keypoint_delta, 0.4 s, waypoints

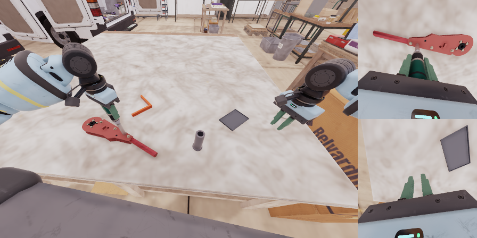R 388 367 291, -1 100 0, -37 0 93, 19. L -263 345 325, 0 100 0, -86 0 51, 30. Base. Head 10 49. Camera 520, 0 76 66, 100 0 0

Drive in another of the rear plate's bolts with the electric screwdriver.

R500500501 L500505501527501483474500513 B500500500
